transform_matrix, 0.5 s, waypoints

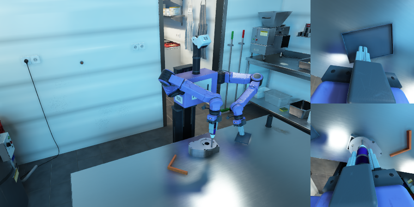R 499 -204 200, 0 0 -100, 31 -95 0, 35. L 450 146 19, 34 5 -94, 16 -99 1, 2. Base. Camera 1367 -1051 964, -81 41 -43, 47 88 -5
right matrix: 0.950 0.314 0.000 0.499 0.314 -0.950 0.000 -0.204 0.000 0.000 -1.000 0.200; gripper: 0.035
left matrix: 0.927 0.160 0.338 0.450 0.152 -0.987 0.050 0.146 0.342 0.005 -0.940 0.019; gripper: 0.002
base: 0.000 0.000 0.000

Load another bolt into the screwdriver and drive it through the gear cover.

right matrix: 0.949 0.314 -0.007 0.499 0.314 -0.949 0.006 -0.204 -0.004 -0.008 -1.000 0.195; gripper: 0.025
left matrix: 0.938 0.209 0.276 0.451 0.203 -0.978 0.049 0.139 0.280 0.010 -0.960 0.041; gripper: 0.000
